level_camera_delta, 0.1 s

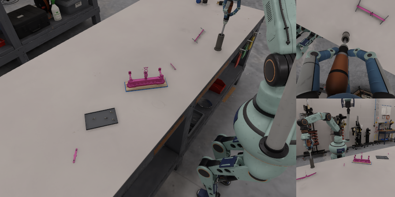R 458 601 1241, -4 100 -3, 60 5 80, 21, tips 0 -28 145, 13 6 143, -12 7 143. Base. Camera 836, 0 73 69, 100 1 0

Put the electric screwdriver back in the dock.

R500513500500500500485t499531483i487487489m518476481 B500500500
